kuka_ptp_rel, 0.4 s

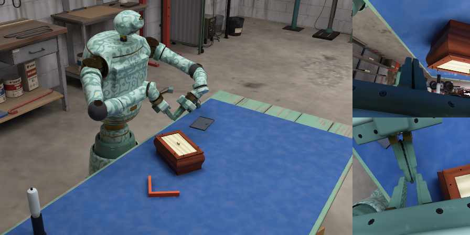R joints 80 45 -78 128 83 -74 44, 450 -55 149, 29 51 -81, 87 -50 0, 18. L joints 77 21 -73 85 133 -86 -40, 461 -38 133, -36 -63 -69, 87 -50 0, 2. Torso joints 257. Base. Camera 1489 -1600 1087, -49 75 -45, 83 55 2

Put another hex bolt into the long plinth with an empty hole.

R: PTP_REL {A1 -0.06, A2 -0.19, A3 -0.03, A4 -0.36, A5 -0.01, A6 0.08, A7 -0.25}
R: GRIP(0.3)
L: GRIP(0.0)
